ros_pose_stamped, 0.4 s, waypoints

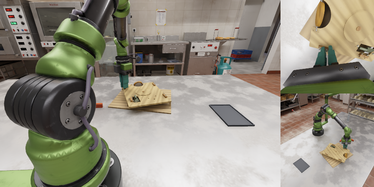R 478 -56 57, 0 0 -100, -77 -64 0, 12. Camera -174 -122 314, 90 -2 -43, -3 -100 -1
pose: {position: {x: 0.4785, y: -0.0557, z: 0.0574}, orientation: {x: 0.905, y: -0.426, z: -0.001, w: 0.002}}
gripper: {position: 0.0118}

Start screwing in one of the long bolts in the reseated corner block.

pose: {position: {x: 0.4794, y: -0.0567, z: 0.0630}, orientation: {x: 0.906, y: -0.424, z: 0.000, w: 0.001}}
gripper: {position: 0.0088}
